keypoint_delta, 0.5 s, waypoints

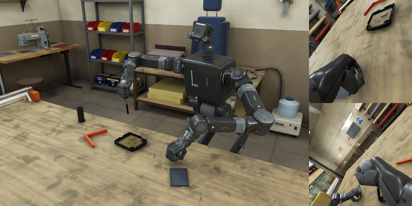R -133 466 1298, 64 0 -77, -77 0 -64, 0, tips 35 64 103, 20 37 68, 6 36 69, -9 31 65, -21 30 63. L 88 729 1017, 2 100 0, 99 -2 15, 0, tips 17 -39 106, 19 -52 108, 6 -44 67, -10 -41 59, -22 -41 54. Base. Camera 734, -1 39 92, 100 2 0

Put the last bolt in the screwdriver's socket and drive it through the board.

R500499500501502500501502500t499503498i501509488m499508490r498512488l500511483 L504499501497500486500499509t500497498i500503498m500500500r500500500l500500500 B500500500
